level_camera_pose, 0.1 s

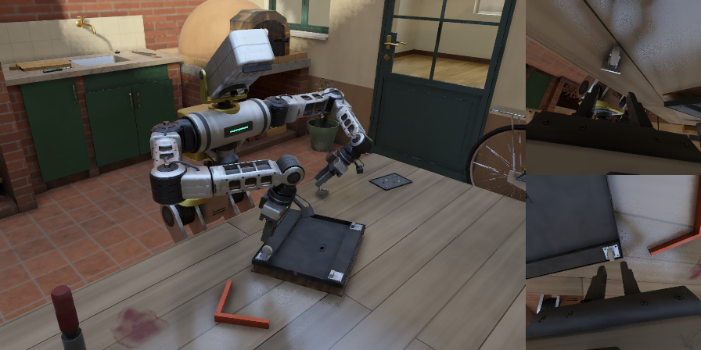R 19 630 948, -24 97 9, -40 -1 -92, 26. L 211 679 1387, -68 73 5, -8 -1 -100, 48. Base. Camera 748, 0 43 90, 100 -1 0
R505657487476597509460499408026 L553670597432573505492499400048 B500500500

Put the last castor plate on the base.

L553671600433574509487500401048
